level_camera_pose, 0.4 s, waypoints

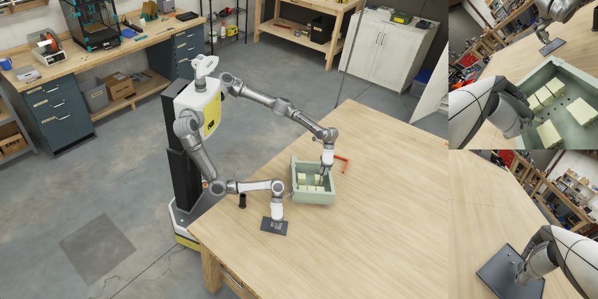R 277 1517 1018, 0 100 0, -8 0 -100, 1, tips 18 38 122, 19 63 124, 7 47 80, -11 44 71. L 577 1405 1328, 4 100 7, 14 -8 99, 21, tips 16 -31 133, 27 -68 134, 8 -70 134, -11 -46 60. Base. Camera 1554, -1 68 74, 100 1 0
R569879504500600500492500400001t500500500i500500500m500500500r500500500 L644851582504600507514492599021t500500500i500500500m500500500r500500500 B500500500

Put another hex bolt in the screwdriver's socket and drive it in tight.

R571884504500600500492500400001r500500499 L644853583504600507514492599006t493466485i498513496m498516492r500501500
